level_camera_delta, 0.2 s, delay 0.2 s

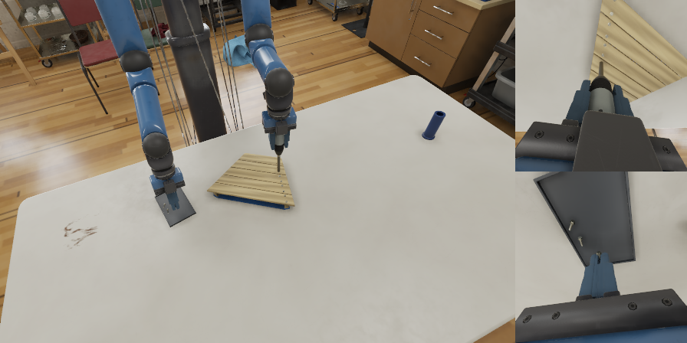R -321 786 532, 3 96 -29, 88 11 46, 2. L 32 652 665, 0 100 0, -99 0 -17, 33. Base. Camera 832, -4 76 64, 100 6 0

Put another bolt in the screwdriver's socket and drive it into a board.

R505496513478456515498 L500505500500500500467 B500500500
